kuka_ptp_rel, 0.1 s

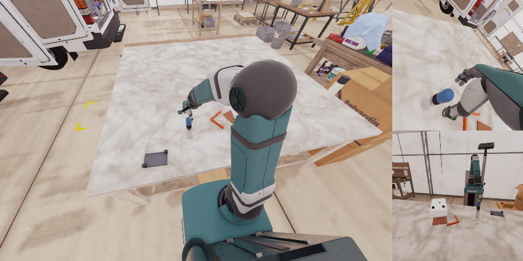R joints -12 13 120 12 -3, 545 115 228, -5 -4 -100, 97 24 -6, 69, tips 15 5 124, 24 89 125, 7 89 125. Torso joints 617. Base. Camera 13 161 800, 59 -10 -80, -17 -99 0

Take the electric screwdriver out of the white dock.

PTP_REL {A1 -0.12, A2 1.79, A3 0.59, A4 -2.38, A5 0.10}
GRIP(69.6)
